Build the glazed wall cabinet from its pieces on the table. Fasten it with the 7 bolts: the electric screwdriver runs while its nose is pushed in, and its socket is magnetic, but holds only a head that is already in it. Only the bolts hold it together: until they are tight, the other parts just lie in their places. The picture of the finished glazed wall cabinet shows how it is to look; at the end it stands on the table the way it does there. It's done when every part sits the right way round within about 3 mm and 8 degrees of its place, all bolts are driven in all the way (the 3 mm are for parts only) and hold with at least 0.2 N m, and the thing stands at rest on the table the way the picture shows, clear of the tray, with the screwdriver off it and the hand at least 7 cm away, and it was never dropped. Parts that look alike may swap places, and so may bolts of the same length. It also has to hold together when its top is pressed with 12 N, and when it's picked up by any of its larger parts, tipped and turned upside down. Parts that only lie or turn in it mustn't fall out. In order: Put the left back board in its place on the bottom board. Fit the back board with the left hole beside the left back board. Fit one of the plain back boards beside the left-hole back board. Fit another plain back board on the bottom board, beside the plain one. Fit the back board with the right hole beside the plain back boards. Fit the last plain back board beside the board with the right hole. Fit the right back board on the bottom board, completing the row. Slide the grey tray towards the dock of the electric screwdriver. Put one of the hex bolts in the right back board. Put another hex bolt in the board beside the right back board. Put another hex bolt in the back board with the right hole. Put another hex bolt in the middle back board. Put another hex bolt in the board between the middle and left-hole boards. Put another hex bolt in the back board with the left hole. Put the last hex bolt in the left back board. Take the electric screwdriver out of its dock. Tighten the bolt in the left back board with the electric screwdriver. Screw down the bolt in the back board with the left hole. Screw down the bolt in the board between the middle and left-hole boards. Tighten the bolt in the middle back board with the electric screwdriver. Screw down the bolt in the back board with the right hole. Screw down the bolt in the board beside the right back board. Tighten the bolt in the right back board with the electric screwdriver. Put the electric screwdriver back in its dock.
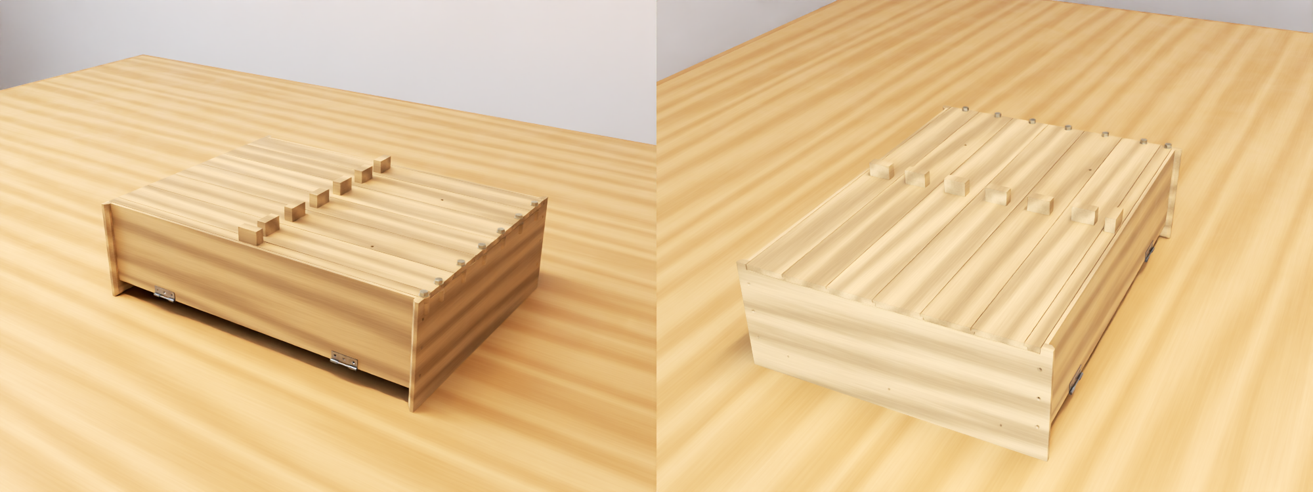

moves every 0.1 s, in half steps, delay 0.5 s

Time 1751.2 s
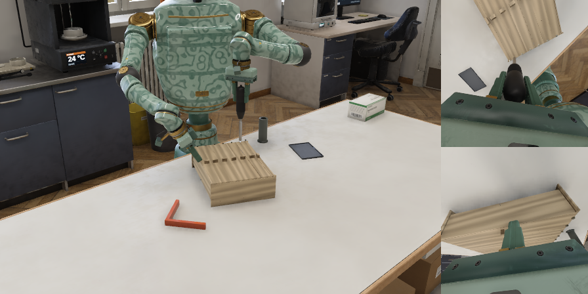C524 R483688632550586513475500597000e414625682 L521646674500600500410500544035e582609710

hold
hold
hold
hold
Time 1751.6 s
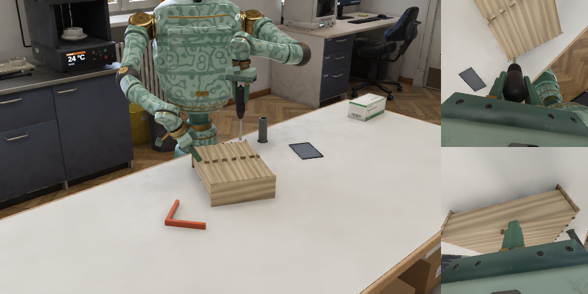C524 R483688632550586513475500597000e414625682 L521646674501600500410500544035e582609710

hold
hold
hold
hold
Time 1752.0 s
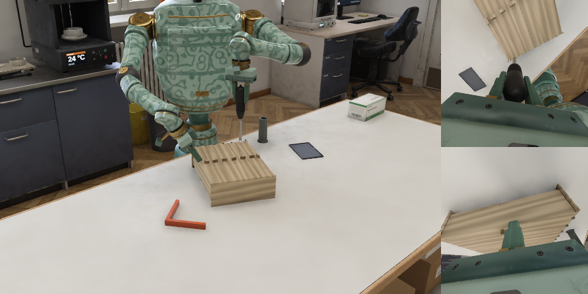C524 R483688632550586513475500597000e414625682 L521646674501600500410500544035e582609710

hold
hold
hold
hold
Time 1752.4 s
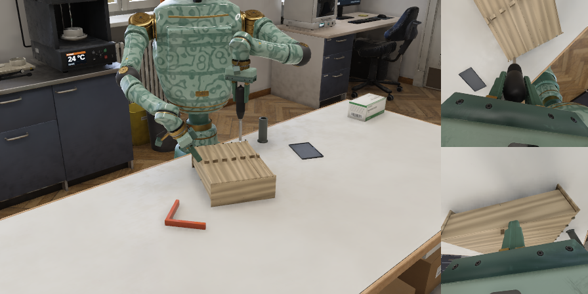C524 R483688632550586513475500597000e414625682 L521646674501600500410501544035e582609709

hold
hold
hold
hold
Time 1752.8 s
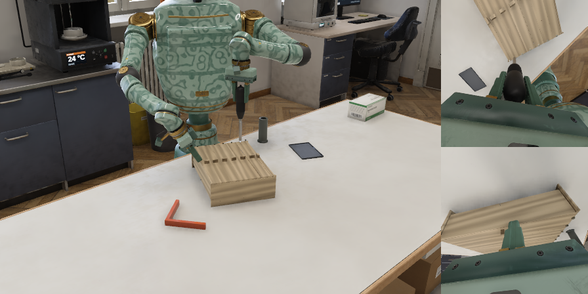C524 R483688632550586513475500597000e414625682 L521646674501600500410500544035e582609710

hold
L500506500
L500510500
L501512502
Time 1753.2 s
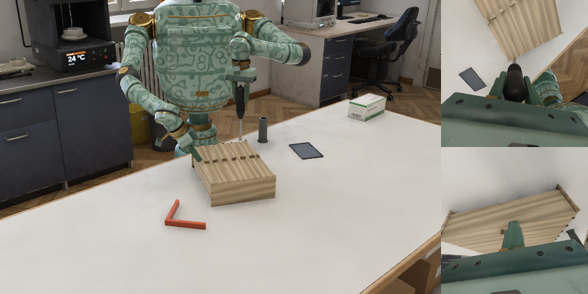C524 R483688632550586513475500597000e414625682 L521646674501600500410500544035e582609710

L501510502
L502510499
L502510499
hold
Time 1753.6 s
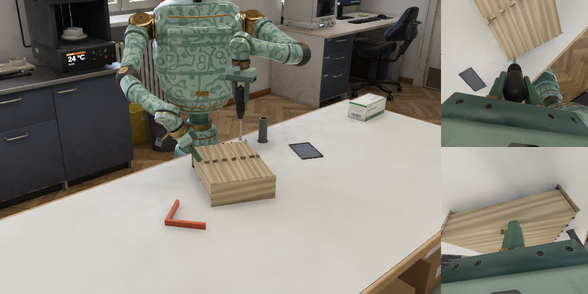C524 R483688632550586513475500597000e414625682 L521646674501600500410501544035e582609710

hold
hold
hold
hold
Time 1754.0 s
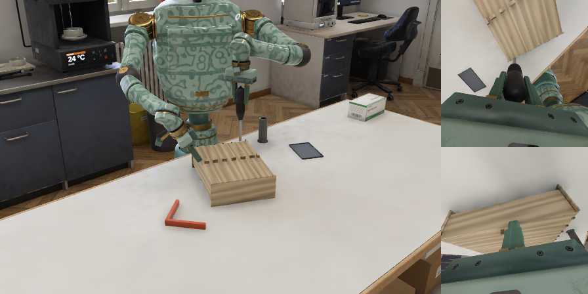C524 R483688632550586513475500597000e414625682 L521647674500600500410500544035e582610710

hold
hold
L503508501
hold
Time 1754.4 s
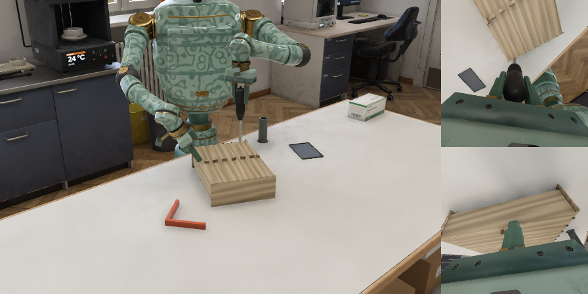C524 R483688632550586513475500597000e414625682 L521647674500600500410500544035e582610710

hold
hold
hold
L500508500
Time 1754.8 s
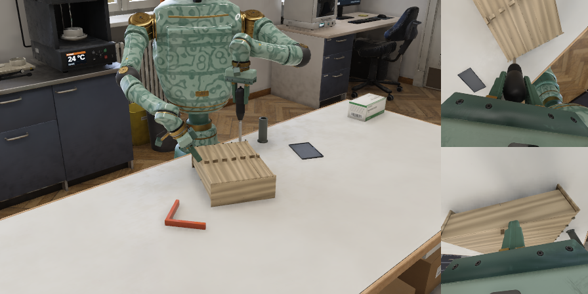C524 R483688632550586513475500597000e414625682 L521647674500600500410500544035e582610710

hold
hold
hold
hold
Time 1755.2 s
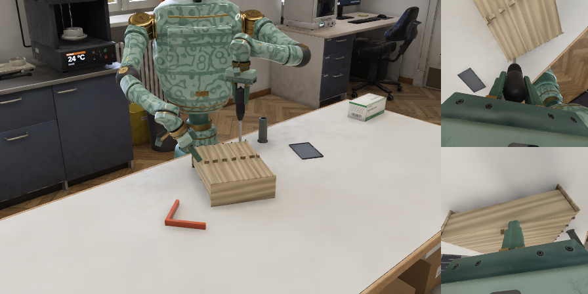C524 R483688632550586513475500597000e414625682 L521647674500600500410500544035e582610710

hold
L503508501
hold
hold
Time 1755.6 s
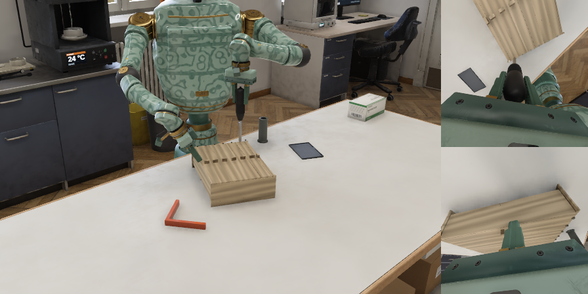C524 R483688632550586513475500597000e414625682 L521647674500600500410500544035e581610710

hold
L502508499
hold
hold
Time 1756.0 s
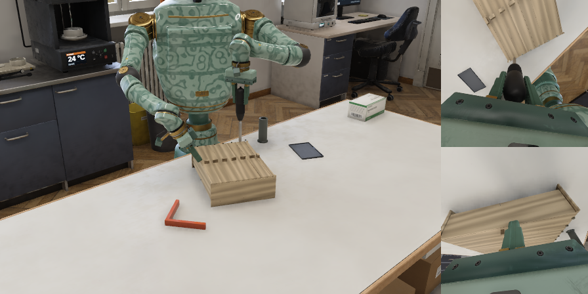C524 R483688632550586513475500597000e414625682 L521648674500600500410500544035e581610710

hold
L501508502
hold
hold
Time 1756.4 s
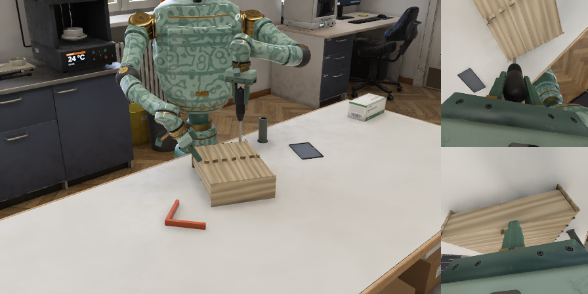C524 R483688632550586513475500597000e414625682 L521648674500600500410500544035e582611710

L502508499
hold
hold
hold
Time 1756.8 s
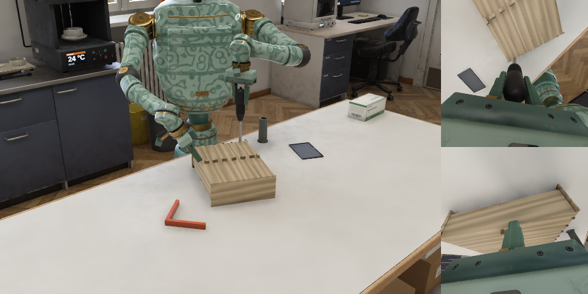C524 R483688632550586513475500597000e414625682 L521648674500600500410500544035e581611710

hold
hold
L503508501
hold
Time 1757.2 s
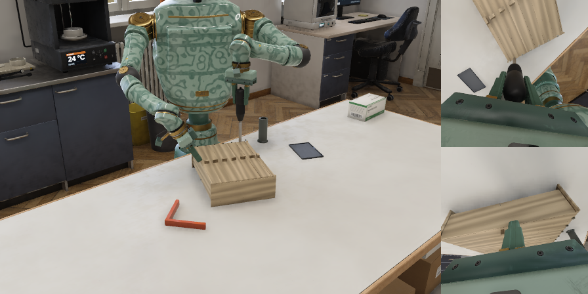C524 R483688632550586513475500597000e414625682 L521648674500600500410500544035e581611710

hold
hold
hold
L500508500
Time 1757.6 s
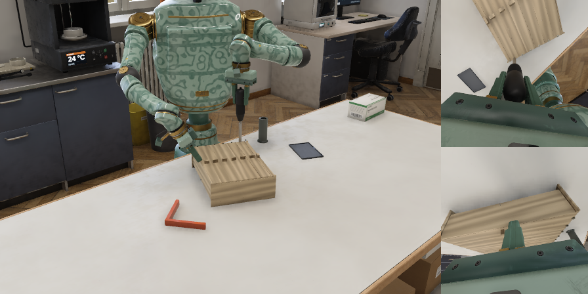C524 R483688632550586513475500597000e414625682 L521648674500600500410500544035e581611710

hold
hold
hold
hold
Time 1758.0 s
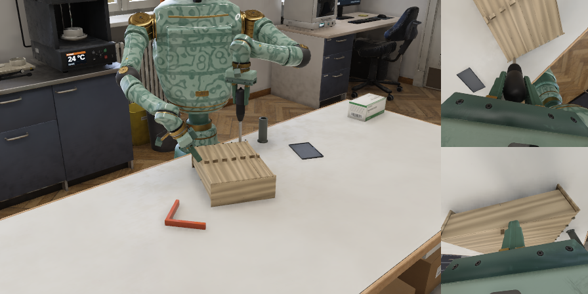C524 R483688632550586513475500597000e414625682 L521648674500600500410500544035e582611710

hold
hold
hold
hold
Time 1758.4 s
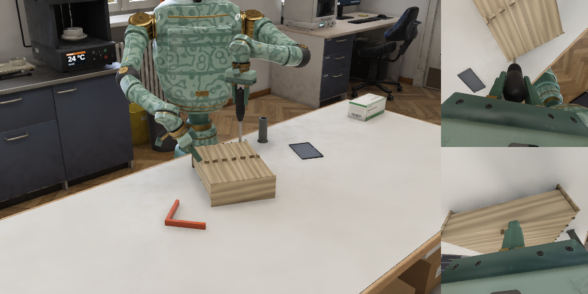C524 R483688632550586513475500597000e414625682 L521648674500600500410500544035e581611710

hold
hold
hold
hold
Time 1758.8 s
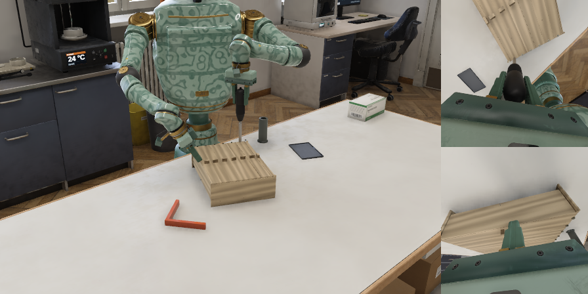C524 R483688632550586513475500597000e414625682 L521648674500600500410500544035e581611710

hold
hold
hold
hold
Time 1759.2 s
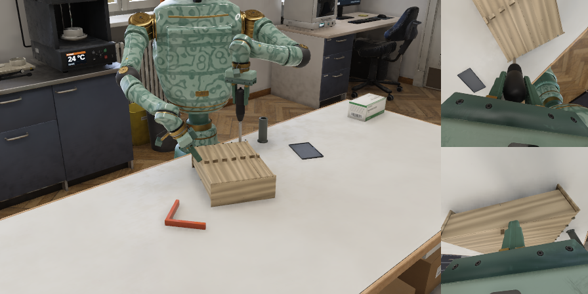C524 R483688632550586513475500597000e414625682 L521648674500600500410500544035e581611710

hold
hold
hold
hold
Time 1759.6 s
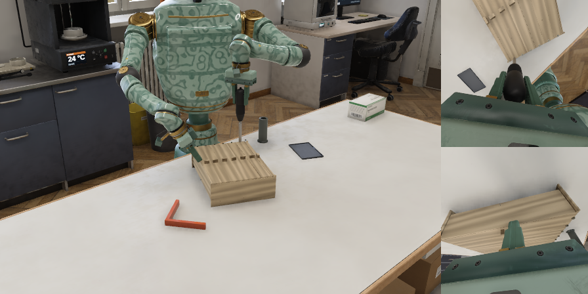C524 R483688632550586513475500597000e414625682 L521648674500600500410500544035e581611710

hold
hold
hold
hold
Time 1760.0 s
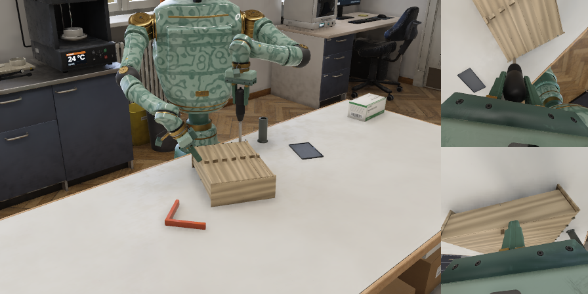C524 R483688632550586513475500597000e414625682 L521648674500600500410500544035e581611710

hold
hold
hold
hold
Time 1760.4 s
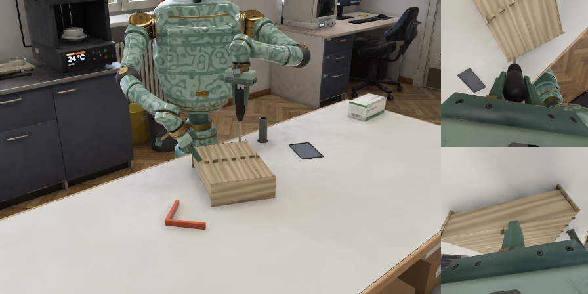C524 R483688632550586513475500597000e414625682 L521648674500600500410500544035e581611710

hold
hold
hold
hold
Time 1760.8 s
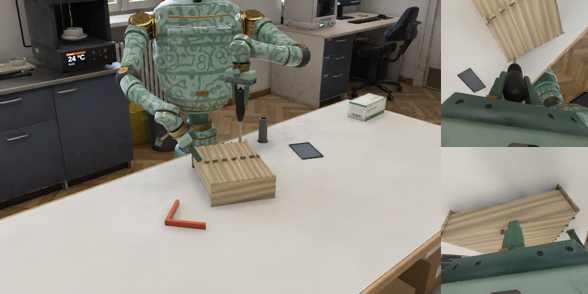C524 R483688632550586513475500597000e414625682 L521648674500600500410500544035e581611710

hold
hold
hold
hold
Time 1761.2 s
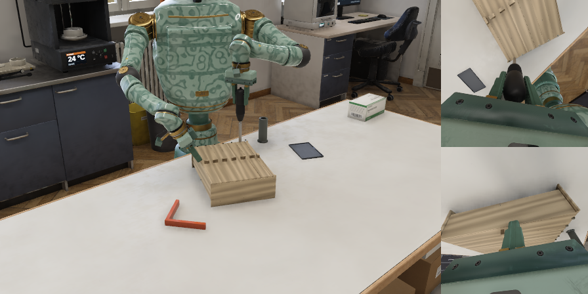C524 R483688632550586513475500597000e414625682 L521648674500600500410500544035e581611710

hold
hold
hold
hold
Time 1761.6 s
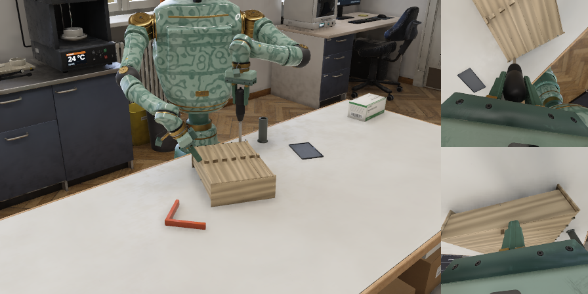C524 R483688632550586513475500597000e414625682 L521648674500600500410500544035e581611710

hold
hold
hold
hold
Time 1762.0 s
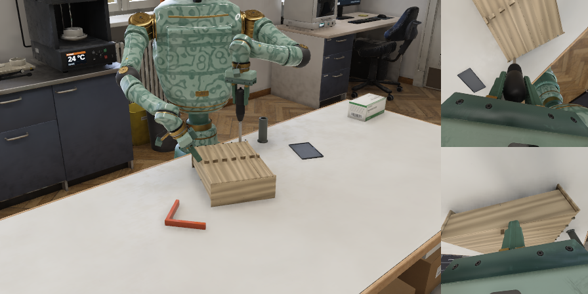C524 R483688632550586513475500597000e414625682 L521648674500600500410500544035e581611710

hold
hold
hold
hold
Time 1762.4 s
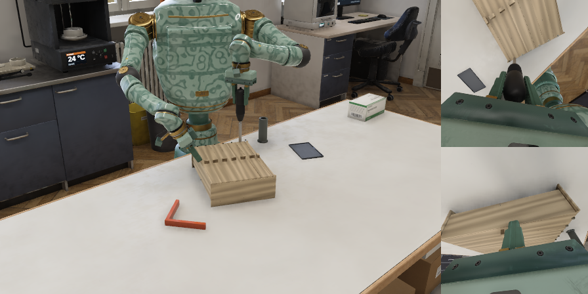C524 R483688632550586513475500597000e414625682 L521648674500600500410500544035e581611710

hold
hold
hold
hold
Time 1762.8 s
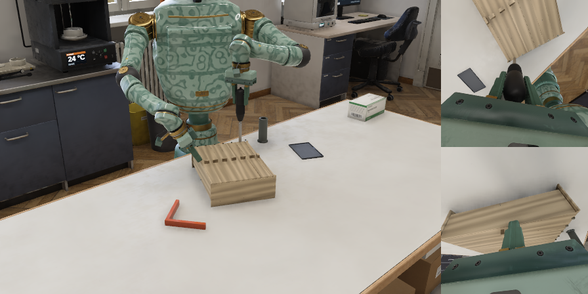C524 R483688632550586513475500597000e414625682 L521648674500600500410500544035e581611710

hold
hold
hold
hold
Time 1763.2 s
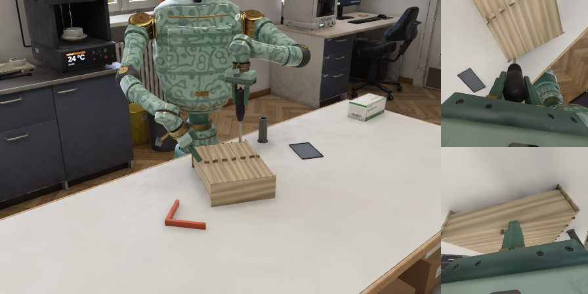C524 R483688632550586513475500597000e414625682 L521648674500600500410500544035e581611710

hold
hold
hold
hold
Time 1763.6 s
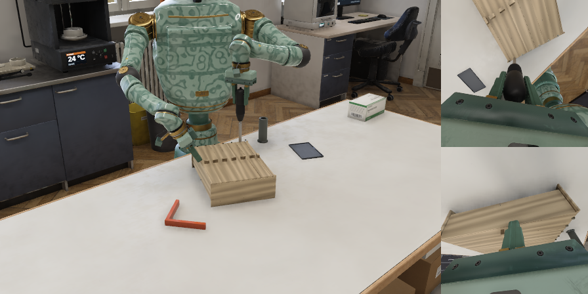C524 R483688632550586513475500597000e414625682 L521648674500600500410500544035e581611710

hold
hold
hold
hold
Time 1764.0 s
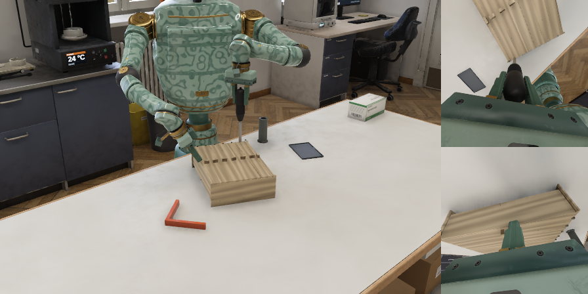C524 R483688632550586513475500597000e414625682 L521648674500600500410500544035e581611710

hold
hold
hold
hold
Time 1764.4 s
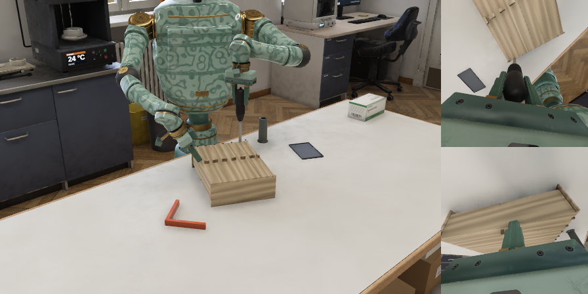C524 R483688632550586513475500597000e414625682 L521648674500600500410500544035e581611710

hold
hold
hold
hold
